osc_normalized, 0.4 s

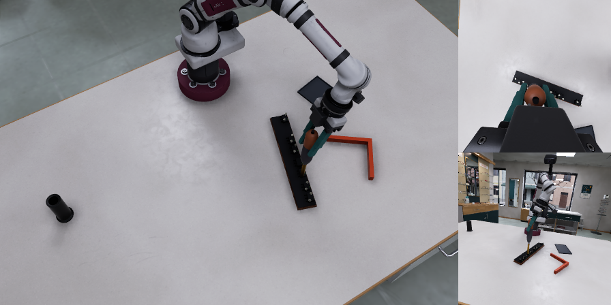R 459 60 187, -1 -34 -94, -100 6 -1, 32. Camera 888 -409 1184, -44 25 -86, 50 86 -1

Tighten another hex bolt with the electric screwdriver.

[-0.141, 0.051, 0.022, -0.061, -0.193, 0.003, 0.99]
